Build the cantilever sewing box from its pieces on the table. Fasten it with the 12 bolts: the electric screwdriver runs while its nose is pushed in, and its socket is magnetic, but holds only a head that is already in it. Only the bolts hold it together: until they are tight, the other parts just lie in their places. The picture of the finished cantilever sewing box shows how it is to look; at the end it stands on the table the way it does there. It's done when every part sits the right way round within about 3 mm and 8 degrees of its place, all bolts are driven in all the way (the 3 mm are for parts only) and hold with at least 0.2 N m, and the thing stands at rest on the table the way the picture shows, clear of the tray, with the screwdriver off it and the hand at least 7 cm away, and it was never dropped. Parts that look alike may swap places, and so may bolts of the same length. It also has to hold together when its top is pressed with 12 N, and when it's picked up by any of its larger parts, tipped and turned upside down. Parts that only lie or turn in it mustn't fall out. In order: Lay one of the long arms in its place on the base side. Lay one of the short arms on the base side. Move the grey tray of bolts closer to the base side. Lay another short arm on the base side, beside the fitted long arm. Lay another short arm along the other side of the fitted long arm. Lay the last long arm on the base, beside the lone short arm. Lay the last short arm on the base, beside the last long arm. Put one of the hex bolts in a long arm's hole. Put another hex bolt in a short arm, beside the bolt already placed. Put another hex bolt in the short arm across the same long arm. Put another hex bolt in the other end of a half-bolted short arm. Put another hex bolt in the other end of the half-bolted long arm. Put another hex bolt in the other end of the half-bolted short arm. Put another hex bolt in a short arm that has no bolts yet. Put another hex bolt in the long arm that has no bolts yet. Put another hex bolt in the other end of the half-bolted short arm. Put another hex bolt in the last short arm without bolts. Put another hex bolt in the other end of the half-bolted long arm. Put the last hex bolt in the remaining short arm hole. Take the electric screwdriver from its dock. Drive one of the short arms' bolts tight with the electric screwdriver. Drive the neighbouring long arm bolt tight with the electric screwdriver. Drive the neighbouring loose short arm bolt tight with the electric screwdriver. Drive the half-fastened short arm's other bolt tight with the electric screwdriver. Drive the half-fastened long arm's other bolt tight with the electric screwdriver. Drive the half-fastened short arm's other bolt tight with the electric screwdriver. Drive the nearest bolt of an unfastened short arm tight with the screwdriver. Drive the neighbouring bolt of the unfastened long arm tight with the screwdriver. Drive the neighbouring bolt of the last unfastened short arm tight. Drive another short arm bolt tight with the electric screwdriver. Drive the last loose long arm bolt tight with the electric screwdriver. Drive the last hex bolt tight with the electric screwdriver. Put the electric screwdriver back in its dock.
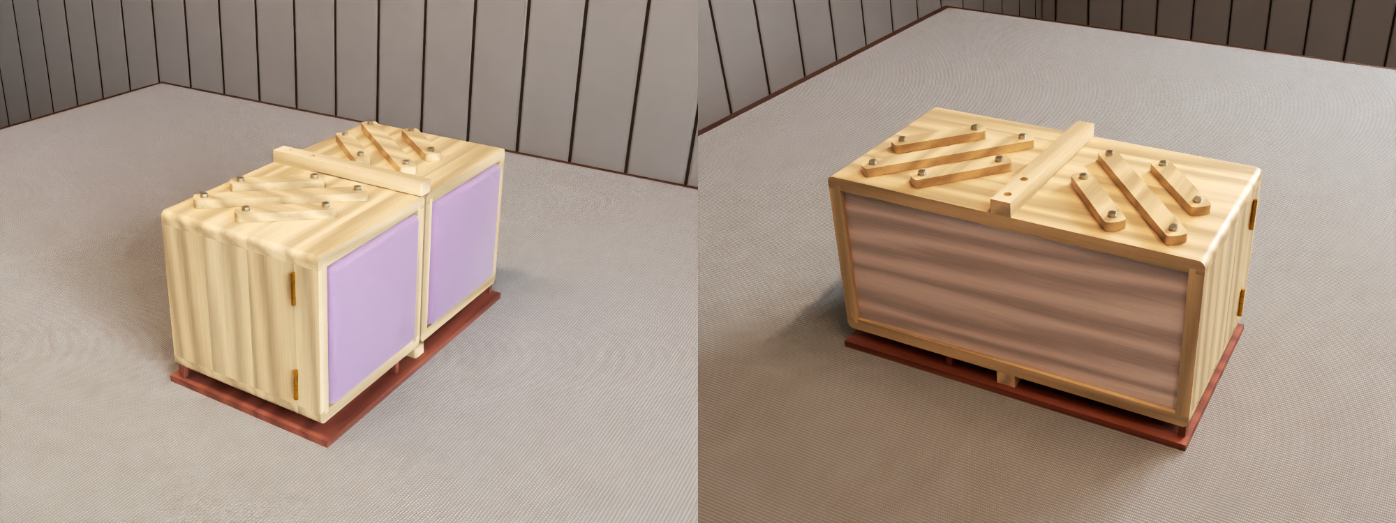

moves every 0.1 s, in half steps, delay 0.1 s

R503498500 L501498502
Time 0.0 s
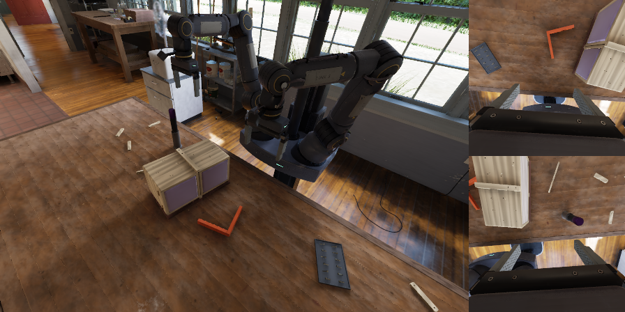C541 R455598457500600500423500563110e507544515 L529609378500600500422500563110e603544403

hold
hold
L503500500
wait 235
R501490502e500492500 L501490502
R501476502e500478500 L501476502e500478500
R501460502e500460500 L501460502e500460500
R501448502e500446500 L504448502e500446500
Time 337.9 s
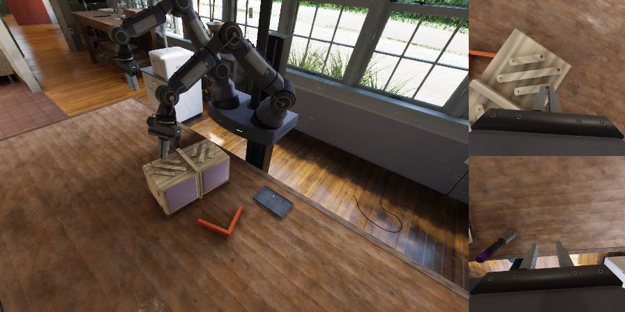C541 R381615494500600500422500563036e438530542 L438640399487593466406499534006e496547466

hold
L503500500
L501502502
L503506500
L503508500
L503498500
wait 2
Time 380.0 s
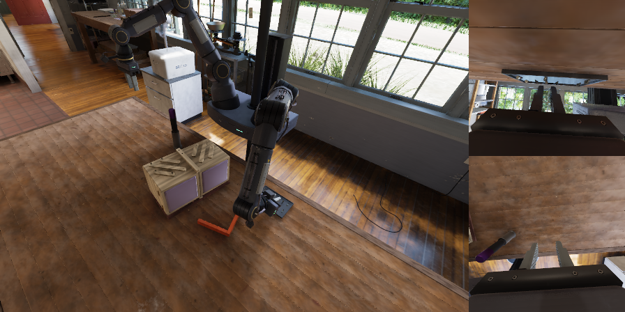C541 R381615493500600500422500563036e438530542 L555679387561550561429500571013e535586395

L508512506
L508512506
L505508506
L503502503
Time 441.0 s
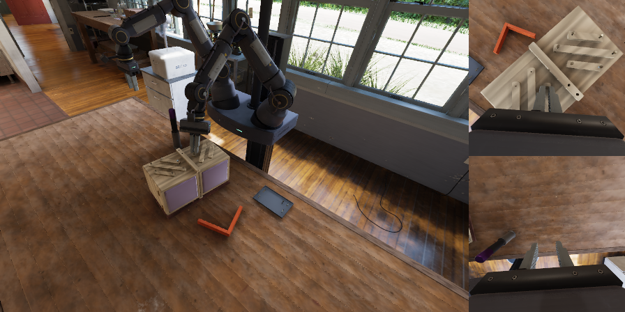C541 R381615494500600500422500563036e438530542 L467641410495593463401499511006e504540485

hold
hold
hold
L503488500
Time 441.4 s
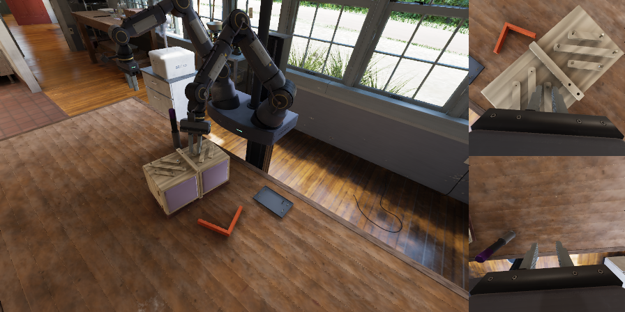C541 R381615494500600500422500563036e438530542 L467641410495593464401499511020e503540485

L504472499500496503500
L519460497498488510493
L540458494496474517500
L567468492494462524500
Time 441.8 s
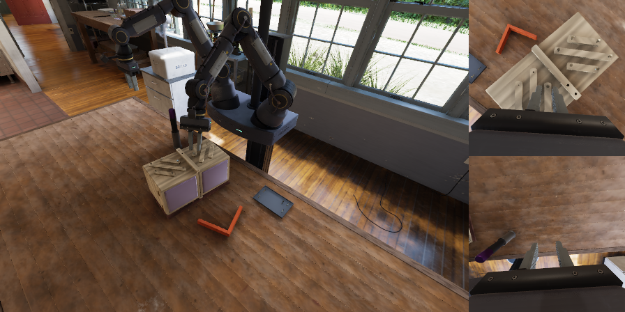C541 R381615494500600500422500563036e438530542 L469635410493592463400495505020e508537488

L590482487494452532500
L602494485495448537500
L604500485496446538500
L603500484497446540500
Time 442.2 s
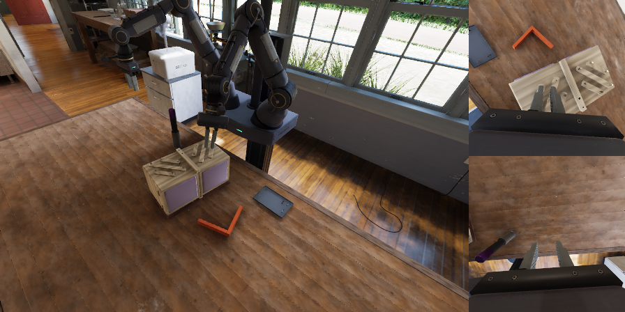C541 R381615494500600500422500563036e438530542 L487632407486589456408472472013e520529488

L603498484497446542500
L603500484497448542500
L603502484500448543500
L602506482501450544500
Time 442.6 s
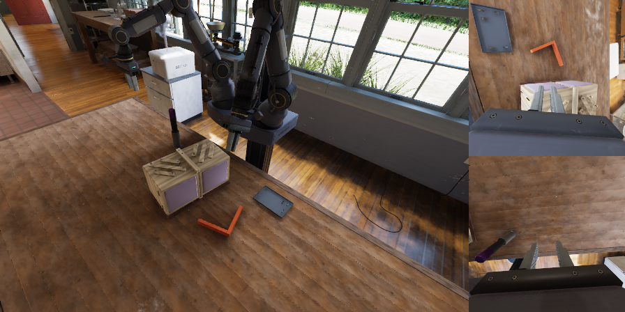C541 R381615494500600500422500563036e438530542 L508632404479583448437448442013e541520476

L600508484503450546500
L589512486503454543500
L572514488503462537500
L560514487502468533500
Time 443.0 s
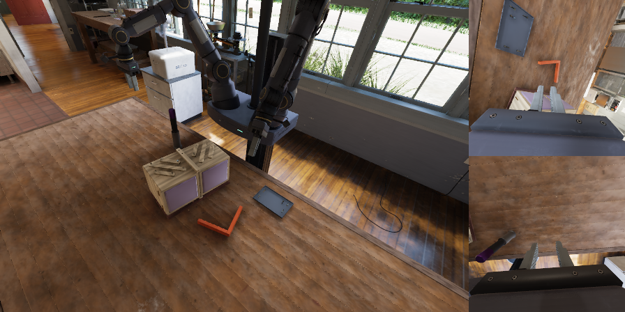C541 R381615493500600500422500563036e438530542 L527635400472576442479436426013e575522457

L552514489503472527500
L546518492503474527500
L542520493503476527500
L539520495505478527500e449504457
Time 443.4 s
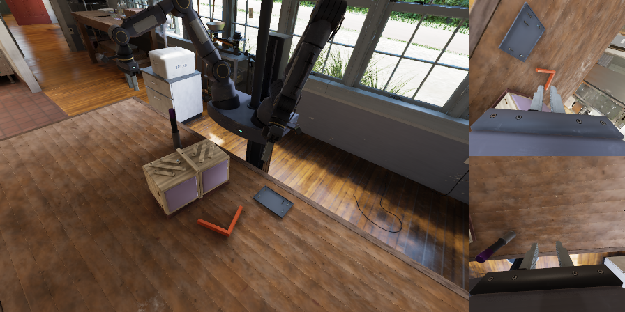C541 R381615493500600500422500563036e438530541 L537637398469572437504435424013e576522454

L543526494505476530500
L549536492506472534500e415536394
L554548492510468542500e414570354
L550554493510470545500
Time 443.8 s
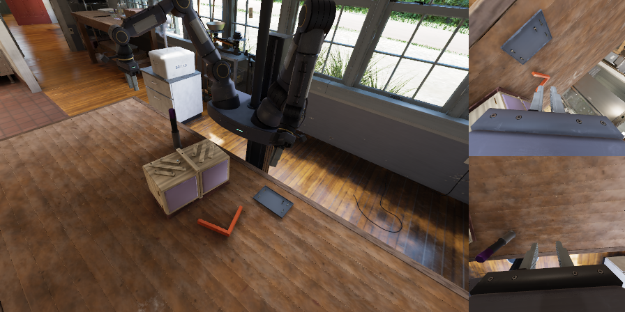C541 R381615494500600500422500563036e438530542 L547644396465566434535444425013e558530432

L549560495508470546500e501622347
L550568493510468547500
L552578492511466552500
L552582492512468553500
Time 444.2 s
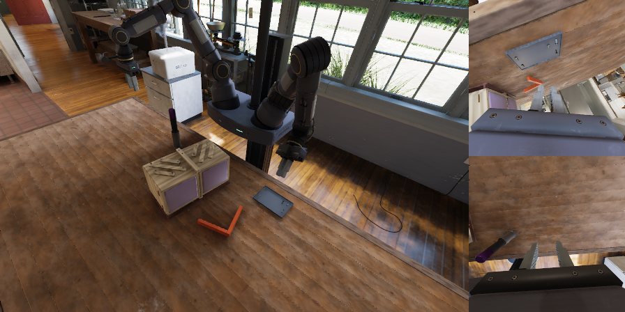C541 R381615493500600500422500563036e438531542 L557658394459559430566466433013e564557403

L549582495514470552500e619620457
L541572496511476543500e624588489
L526550499506486524500e593554506
L513532502504494510500e553532506
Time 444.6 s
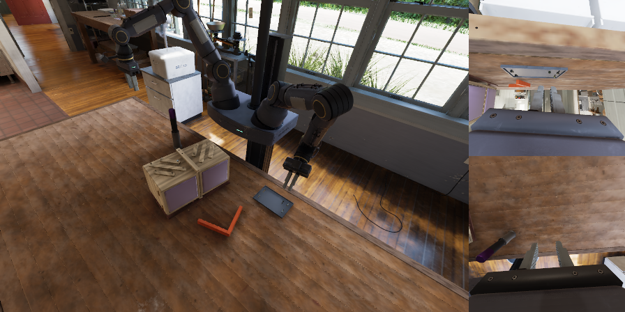C541 R381614493500600500422500563036e438531542 L566674393455550426584497446013e587577399

L503512503501498502500
hold
hold
hold
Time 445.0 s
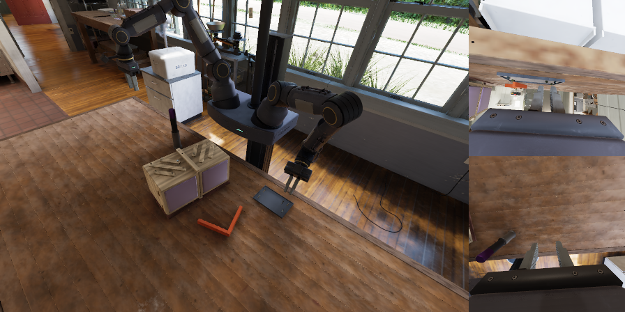C541 R381615493500600500422500563036e437530541 L566677393455550426585499448013e589579399

hold
hold
hold
hold
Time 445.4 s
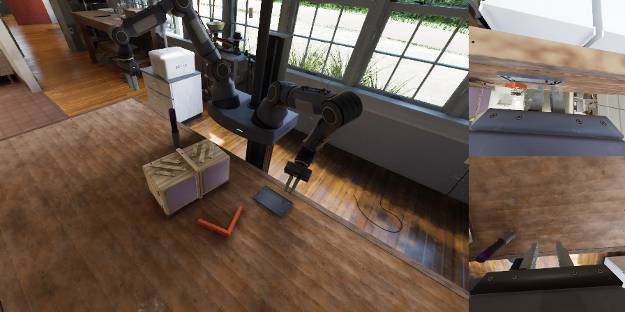C541 R381615493500600500422500563036e438530541 L566677393455550426585499447013e589579399

hold
hold
hold
hold
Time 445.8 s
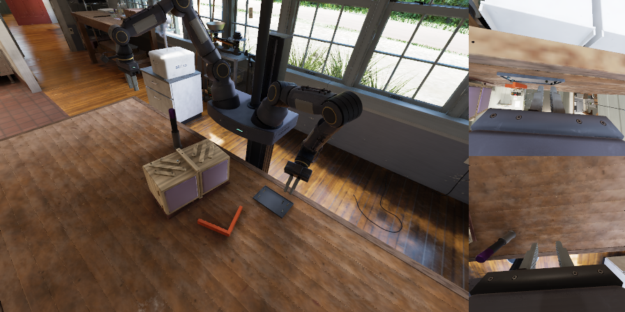C541 R381615493500600500422500563036e437530541 L566677393455550426585499447013e589579399

hold
hold
hold
hold
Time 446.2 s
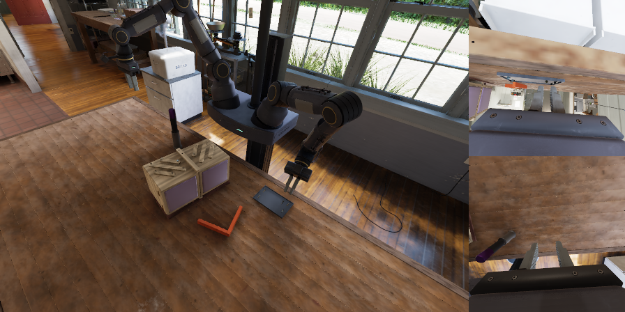C541 R381615493500600500422500563036e437530541 L566677393455550426585499447013e589579399

hold
hold
hold
hold
